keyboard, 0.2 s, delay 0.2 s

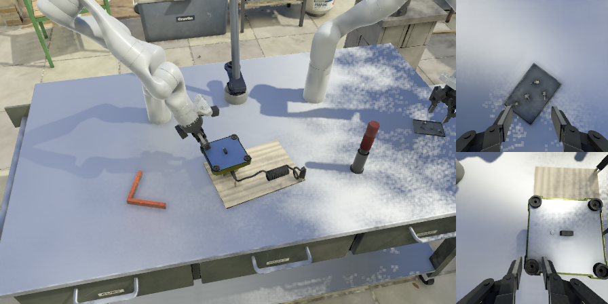R -81 941 901, 30 94 16, 45 0 -90, 31. L 815 992 1100, -18 98 -9, -45 0 89, 60. Camera 1064, 0 74 67, 100 0 0

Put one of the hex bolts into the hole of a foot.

L> a12 r1 w3 i2 q3 l4 x40
